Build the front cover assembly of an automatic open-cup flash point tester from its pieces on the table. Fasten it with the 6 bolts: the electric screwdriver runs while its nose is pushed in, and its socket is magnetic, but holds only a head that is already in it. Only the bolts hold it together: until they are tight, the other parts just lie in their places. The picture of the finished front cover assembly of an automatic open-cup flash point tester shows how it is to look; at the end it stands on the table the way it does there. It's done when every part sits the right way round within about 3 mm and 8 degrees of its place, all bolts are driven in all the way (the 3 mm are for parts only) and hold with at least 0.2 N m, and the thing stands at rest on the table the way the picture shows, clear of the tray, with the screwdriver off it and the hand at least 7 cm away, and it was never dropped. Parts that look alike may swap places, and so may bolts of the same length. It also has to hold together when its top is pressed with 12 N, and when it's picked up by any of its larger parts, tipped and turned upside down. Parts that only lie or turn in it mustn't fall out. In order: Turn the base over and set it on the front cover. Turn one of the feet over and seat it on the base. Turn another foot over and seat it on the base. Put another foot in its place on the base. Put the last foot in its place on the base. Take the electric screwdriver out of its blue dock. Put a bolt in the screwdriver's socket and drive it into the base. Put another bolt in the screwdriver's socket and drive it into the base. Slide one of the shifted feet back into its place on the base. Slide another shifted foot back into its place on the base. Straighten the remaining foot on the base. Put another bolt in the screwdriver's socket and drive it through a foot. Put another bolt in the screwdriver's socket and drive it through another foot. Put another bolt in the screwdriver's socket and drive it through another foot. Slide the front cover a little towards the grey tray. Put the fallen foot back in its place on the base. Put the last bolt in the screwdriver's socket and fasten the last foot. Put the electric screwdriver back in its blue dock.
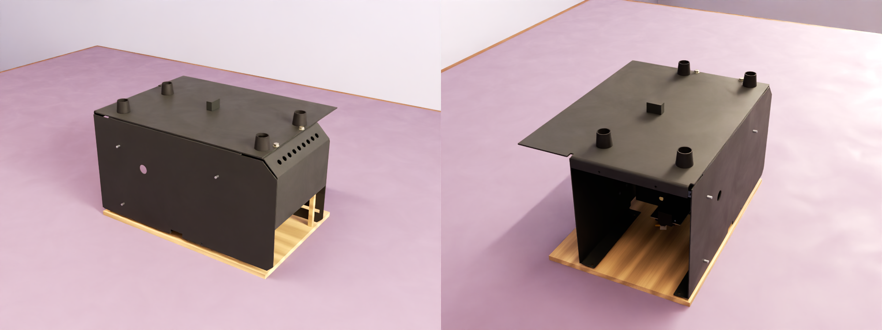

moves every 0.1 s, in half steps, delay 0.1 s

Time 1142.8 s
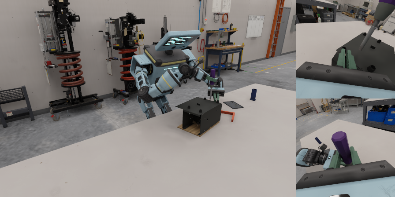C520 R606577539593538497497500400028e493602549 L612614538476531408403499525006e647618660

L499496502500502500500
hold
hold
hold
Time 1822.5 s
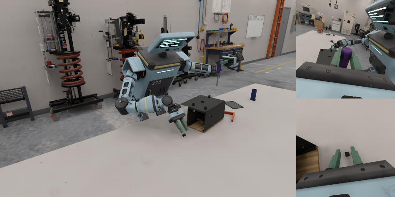C520 R552645495543571444421499438032e453617539 L627558589412508453453500588027e653592679

Re493450475
Re496450478
Re496450481
Re500452483
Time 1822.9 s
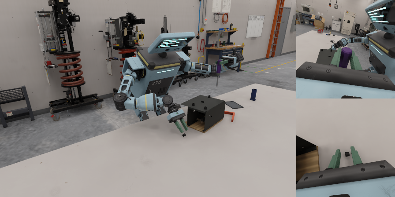C520 R552645495543571444421499439032e451607534 L627558589412508453453500588027e653592679

Re501452484
Re504454483
Re506454485
Re506452487
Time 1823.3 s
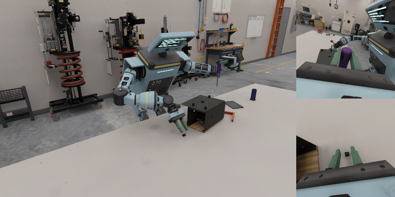C520 R552645495543571444421499439032e451596530 L627558589412508453453500588027e653592679

Re508452488
Re510452490
Re509464494
hold
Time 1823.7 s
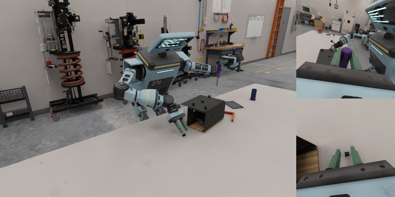C520 R551645495543571444421500439032e453586527 L627558589412508453453500588027e653592679

hold
hold
hold
hold
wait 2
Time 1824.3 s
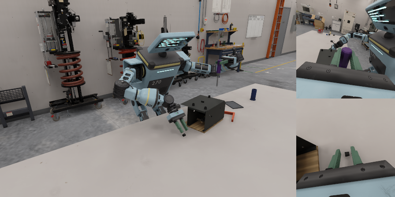C520 R552645495543571444421500438032e454584527 L627558589412508453453500588027e653592679

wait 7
R500500500503502502500
R498500499508508503500
R496502499514518507500
R494504498524528512500
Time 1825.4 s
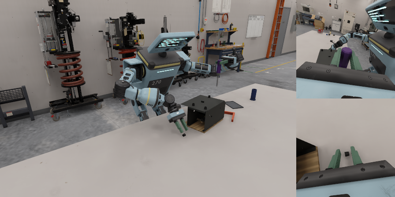C520 R551645495539574445418501442032e455584527 L627558589412508453453500588027e653592679

R493504500530536516500
R491504503535540517500
R489502505536542515500e549486495
R489502505537542513500
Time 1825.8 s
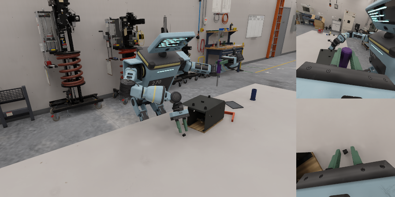C520 R549646495517589457406502467032e464582526 L627558589412508453453500588027e653592679

R494502505538540509500
R495500507538540505500
R495502507539542503500
R497500505539542500500
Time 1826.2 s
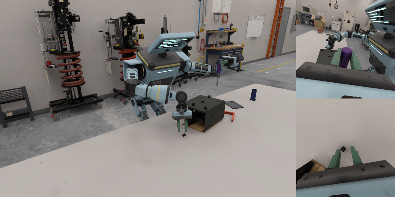C520 R548647496501598481400501498032e473581526 L627558589412508453453500588027e654592679

R498498506539542496504
R501498506539542493500
R502498504537542489497
R502498504535542488500
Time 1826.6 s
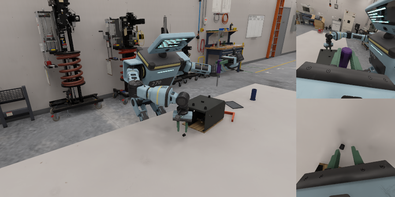C520 R548646497504599511405500530034e477584527 L627558589412508453453500588027e654592679

R503496502535540485500
R504494501534542480500
R504496498532542478500
R505496493530542477500
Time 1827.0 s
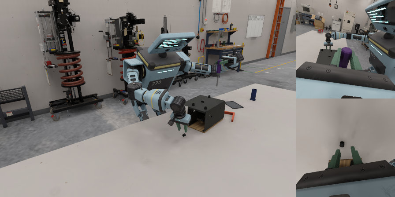C520 R549645498523592532419500559033e476588527 L627558589412508453453500588027e654592679

R506498492526536477504
R504506488519530479500
R502510490512520486497
R501512496507510493500
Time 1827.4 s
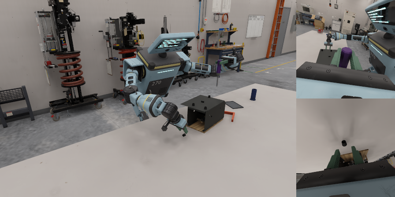C520 R550646496546580538436500577036e470593528 L627558589412508453453500588027e654592679

R500510500502504497500
hold
hold
hold
